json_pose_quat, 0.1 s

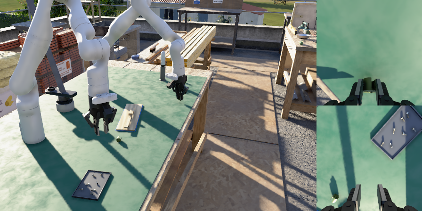R 459 -390 163, 0 0 -100, -63 -77 0, 26. L 603 303 46, 6 11 -99, -88 48 0, 20. Camera 958 -1223 702, -28 86 -42, 95 31 1
{"right": {"position": [0.459, -0.390, 0.163], "rotation": [0.000, 0.942, -0.337, 0.001], "gripper": 0.026}, "left": {"position": [0.603, 0.303, 0.046], "rotation": [0.055, -0.509, 0.858, 0.031], "gripper": 0.020}}

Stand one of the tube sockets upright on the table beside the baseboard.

{"left": {"position": [0.604, 0.307, 0.046], "rotation": [-0.045, -0.565, 0.823, -0.037], "gripper": 0.000}}
